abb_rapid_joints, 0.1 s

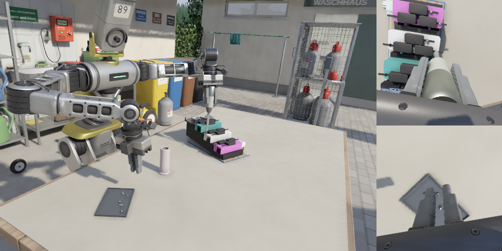R joints 88 60 -95 105 -90 78 -48, 441 -259 99, 4 11 -99, 100 4 4, 13. L joints 94 50 -73 100 -87 100 22, 472 220 257, 15 -9 -98, -47 -88 1, 34. Torso joints 350. Base. Camera 963 -850 526, -46 83 -32, 86 51 7
T_ROB_R: MoveAbsJ [88.4,59.7,-95.0,104.6,-89.8,78.1,-47.7], vmax, fine, tool0;
T_ROB_R: g_MoveTo 12.6;
T_ROB_L: MoveAbsJ [94.4,50.0,-73.2,99.8,-86.9,99.6,22.4], vmax, fine, tool0;
T_ROB_L: g_MoveTo 33.6;
Set_torso [350.0];
Set_base [0.0,0.0,0.0];

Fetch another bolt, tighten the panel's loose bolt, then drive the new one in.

T_ROB_R: MoveAbsJ [89.4,60.1,-100.7,103.6,-93.9,78.5,-50.4], vmax, fine, tool0;
T_ROB_L: MoveAbsJ [94.8,49.8,-73.0,99.6,-86.6,100.1,22.4], vmax, fine, tool0;
T_ROB_L: g_MoveTo 23.7;
Set_torso [347.1];
Set_base [0.1,-0.1,0.0];
